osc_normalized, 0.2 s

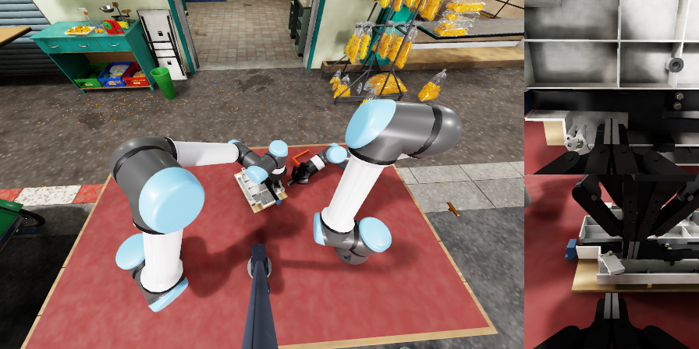R 398 -196 44, -35 81 -47, 91 40 1, 0. L 385 -102 50, 0 0 -100, 91 42 0, 0. Camera -89 -5 852, 56 -4 -83, -6 -100 0

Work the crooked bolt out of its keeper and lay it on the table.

[0.000, 0.000, 0.000, 0.000, 0.000, 0.000, 1.00, 0.001, -0.001, -0.024, 0.000, 0.000, 0.000, 1.00]
